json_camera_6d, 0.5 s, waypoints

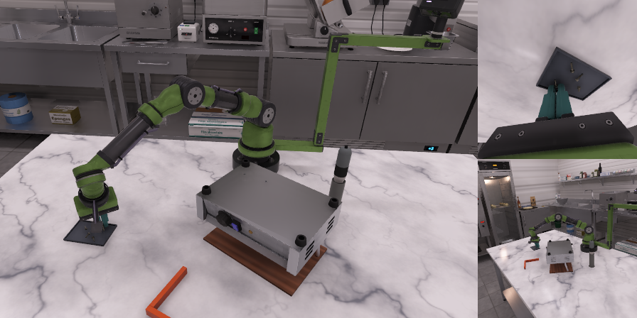R -381 175 921, -18 63 75, -87 26 -43, 6. Camera 666, 2 -85 -53
{"arm": {"position": [-0.381, 0.175, 0.921], "rotation": [0.466, 0.729, -0.501, -0.865, 0.258, -0.430], "gripper": 0.006}}

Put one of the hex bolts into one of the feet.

{"arm": {"position": [-0.302, 0.113, 0.898], "rotation": [0.139, 0.725, -0.675, -0.980, 0.198, 0.011], "gripper": 0.000}}
